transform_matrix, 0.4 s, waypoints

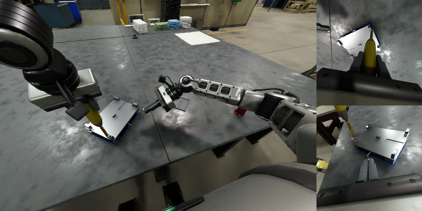R 443 -77 83, -1 88 -47, 100 1 -1, 2. L 382 103 220, 30 5 -95, -18 98 -1, 34. Base. Head -18 47. Camera 115 -25 461, 65 -21 -73, -31 -95 0
right matrix: 0.003 1.000 -0.009 0.443 0.474 0.007 0.881 -0.077 0.881 -0.008 -0.474 0.083; gripper: 0.002
left matrix: -0.937 -0.180 0.300 0.382 -0.174 0.984 0.050 0.103 -0.304 -0.006 -0.953 0.220; gripper: 0.034
base: 0.000 0.000 0.000
head: -0.317 0.818

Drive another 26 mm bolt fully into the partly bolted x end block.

right matrix: 0.004 1.000 -0.010 0.444 0.474 0.007 0.881 -0.078 0.881 -0.008 -0.474 0.083; gripper: 0.000
left matrix: -0.937 -0.179 0.298 0.382 -0.173 0.984 0.049 0.103 -0.302 -0.006 -0.953 0.216; gripper: 0.000
head: -0.316 0.818
